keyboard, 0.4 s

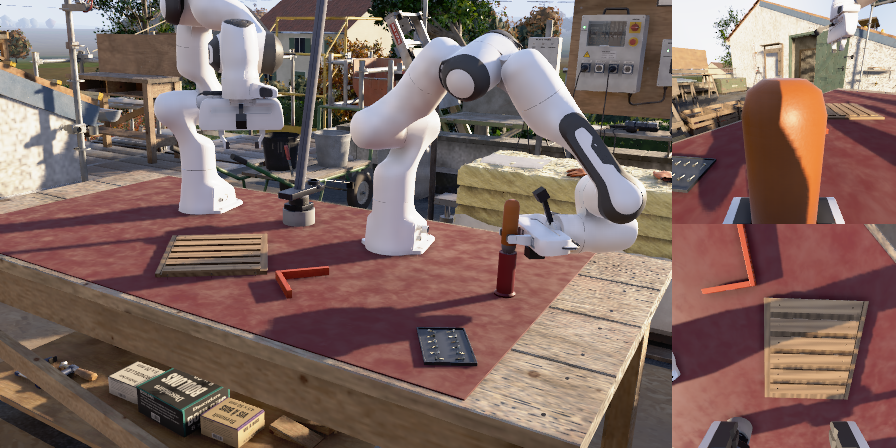R -224 269 1618, 0 100 0, -99 0 -13, 60. L 389 441 1435, -100 0 -9, -9 0 100, 35. Camera 1341, 0 28 96, 100 -1 0

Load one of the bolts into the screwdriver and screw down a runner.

R> d16 r60 s48 q24 L> x35
